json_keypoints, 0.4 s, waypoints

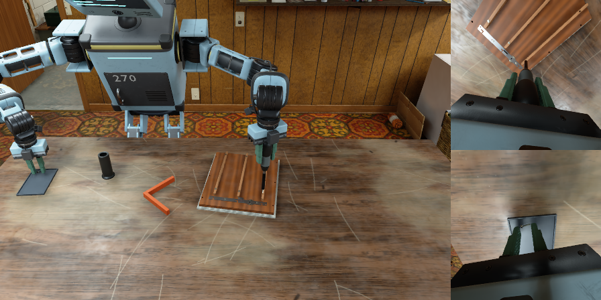R 444 -336 781, 0 1 -100, -20 98 1, 23. L 585 503 943, 0 0 -100, -42 91 0, 36. Base. Camera 1488 387 1587, -83 -1 -56, -1 100 0
{"right": {"points": [444.5, -336.7, 900.5, 448.3, -357.0, 780.4, 439.7, -315.1, 780.7]}, "left": {"points": [584.6, 502.2, 1062.7, 573.4, 528.1, 942.8, 596.9, 477.2, 942.7]}, "base": [0.0, 0.0, 0.000]}

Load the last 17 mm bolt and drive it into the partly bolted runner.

{"right": {"points": [444.5, -337.0, 893.8, 448.4, -357.3, 773.7, 439.7, -315.4, 773.9]}, "left": {"points": [585.6, 501.7, 1059.7, 582.1, 511.3, 939.7, 590.5, 493.0, 939.7]}, "base": [0.0, 0.2, 0.000]}
